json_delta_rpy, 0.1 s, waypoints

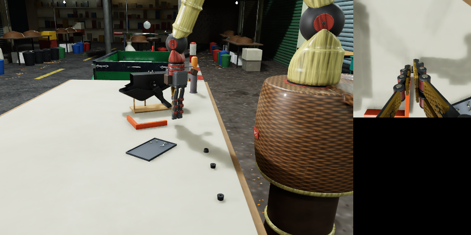R 492 -149 45, 0 0 -100, -53 85 0, 6. Base. Camera 467 969 400, 2 -95 -31, -100 -2 1

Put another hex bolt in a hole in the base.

{"arm": {"position": {"x": 18.9, "y": 5.4, "z": 12.2}, "rotation": {"roll": 0.1, "pitch": 0.0, "yaw": 0.0}, "grip": 0.00}, "base": {"forward": 0.0, "left": 0.3, "turn_left": 0.0}}
